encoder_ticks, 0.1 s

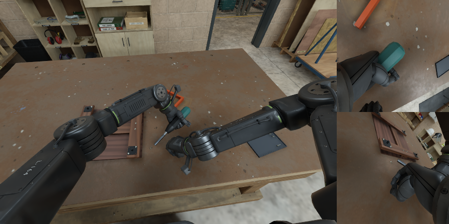R joints 86 40 -125 126 22 -45 76, 391 -65 31, -1 -1 -100, 73 68 -1, 0, tips 11 39 86, 17 39 87, 5 37 62, -8 34 55, -18 33 50. L joints 65 0 -80 48 102 -68 70, 500 -145 68, -67 -67 -33, -46 3 89, 0, tips 11 -37 97, 18 -24 96, 6 -33 65, -8 -32 64, -19 -31 63. Torso joints 692. Base. Camera 132 -11 599, 65 -8 -76, -12 -99 0
3024,2507,621,3483,2298,1533,2909,0,11,39,86,17,39,87,5,37,62,-8,34,55,-18,33,50,2793,2045,1135,2591,3210,1269,2842,0,11,-37,97,18,-24,96,6,-33,65,-8,-32,64,-19,-31,63,692,0,0,2048

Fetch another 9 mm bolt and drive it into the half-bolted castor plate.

3024,2506,621,3484,2298,1532,2909,4,15,28,91,15,51,91,5,37,62,-8,34,55,-18,33,50,2808,2098,1121,2686,3183,1276,2882,0,22,-57,88,22,-5,77,6,-34,59,-9,-34,55,-18,-33,50,693,0,0,2048
